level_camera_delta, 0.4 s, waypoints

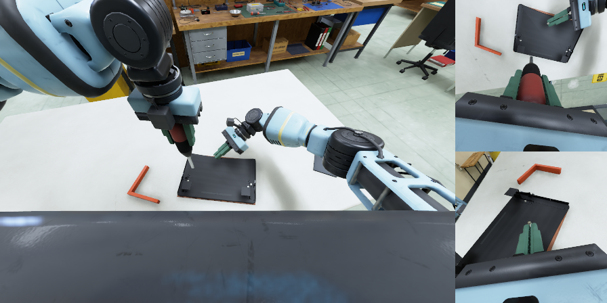R -41 525 335, -73 53 -42, -50 0 87, 2. L -106 275 221, 0 100 -2, 99 0 -11, 36. Base. Head 0 56. Camera 1363, 0 83 56, 100 0 0

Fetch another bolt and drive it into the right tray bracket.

R496497486500512503498 L500499500500500500464 B500500500
